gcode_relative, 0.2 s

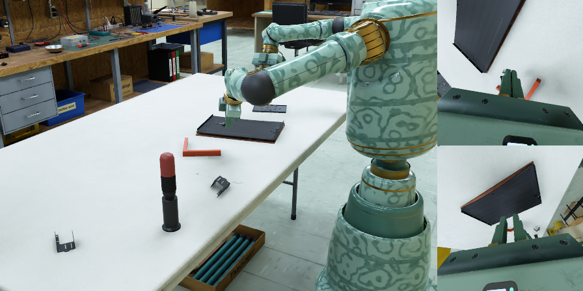R 544 -115 164, -3 53 -85, -100 5 7, 14. L 521 193 94, 36 -32 -88, -48 74 -47, 1. Base. Camera -249 1512 648, 48 -79 -38, -86 -52 -2

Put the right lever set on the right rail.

T1 G91 G1 X-3.2 Y14.4 Z3.4 A3.5 B8.0 C-10.9 S13.8
T2 G91 G1 X-1.9 Y-41.2 Z5.5 A-0.8 B-4.8 C-3.9 S0.0
